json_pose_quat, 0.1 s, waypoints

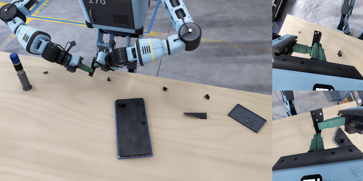R 378 -16 91, -30 71 -64, 30 71 64, 0. L 350 11 107, -29 -71 -64, -30 70 -64, 0. Base. Camera 1267 424 959, -67 -15 -72, -23 97 1
{"right": {"position": [0.378, -0.016, 0.091], "rotation": [0.201, -0.081, -0.901, -0.375], "gripper": 0.000}, "left": {"position": [0.350, 0.011, 0.107], "rotation": [0.199, 0.086, -0.901, 0.376], "gripper": 0.000}, "base": [0.000, 0.000, 0.000]}

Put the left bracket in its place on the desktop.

{"right": {"rotation": [0.200, -0.082, -0.901, -0.376], "gripper": 0.024}, "left": {"rotation": [0.199, 0.084, -0.901, 0.377]}}
